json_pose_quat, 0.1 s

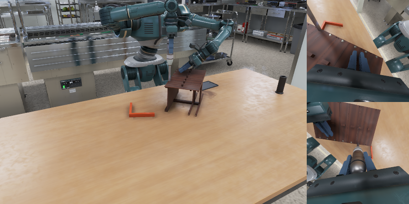R 472 -112 323, 2 1 -100, 92 -40 1, 34. L 389 16 171, -38 -67 -63, -87 50 -1, 9. Base. Camera 1476 -725 621, -79 41 -45, 46 89 0
{"right": {"position": [0.472, -0.112, 0.323], "rotation": [0.002, 0.835, 0.550, 0.008], "gripper": 0.034}, "left": {"position": [0.389, 0.016, 0.171], "rotation": [0.369, 0.452, -0.783, 0.217], "gripper": 0.009}, "base": [0.000, 0.000, 0.000]}

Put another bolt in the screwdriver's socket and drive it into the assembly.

{"right": {"position": [0.472, -0.113, 0.316], "rotation": [-0.003, 0.836, 0.549, 0.005], "gripper": 0.000}, "left": {"position": [0.389, 0.017, 0.166], "rotation": [0.368, 0.452, -0.784, 0.213], "gripper": 0.010}}
